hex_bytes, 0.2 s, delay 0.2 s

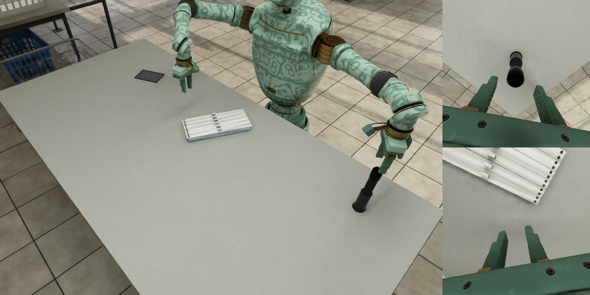R -166 794 1211, 0 100 0, -60 0 -80, 30. L 501 720 668, 0 100 -1, 24 1 97, 60. Base. Camera 965, -1 70 72, 100 1 0

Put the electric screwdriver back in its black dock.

800800800800800800BAD800800800800800800739800800800
